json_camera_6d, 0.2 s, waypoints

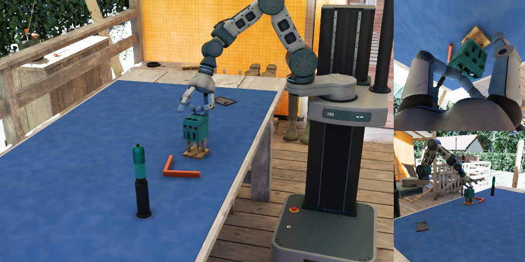R -11 -63 1816, -27 96 -4, 82 21 -53, 3, tips 0 -11 128, 97 0 156, 0 11 128, -97 0 156. Base. Camera 823, -3 -92 -40
{"arm": {"position": [-0.011, -0.063, 1.816], "rotation": [0.502, 0.177, 0.847, 0.823, 0.206, -0.530], "gripper": 0.003, "thumb": [0.000, -0.011, 0.128], "index": [0.097, 0.000, 0.156], "middle": [0.000, 0.011, 0.128], "ring": [-0.097, 0.000, 0.156]}, "base": [0.000, 0.000, 0.000]}

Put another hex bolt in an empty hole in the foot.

{"arm": {"position": [-0.012, -0.062, 1.816], "rotation": [0.498, 0.184, 0.847, 0.823, 0.209, -0.529], "gripper": 0.000, "thumb": [0.000, -0.007, 0.125], "index": [0.098, 0.000, 0.156], "middle": [0.000, 0.005, 0.123], "ring": [-0.098, 0.000, 0.155]}, "base": [0.000, 0.000, 0.000]}
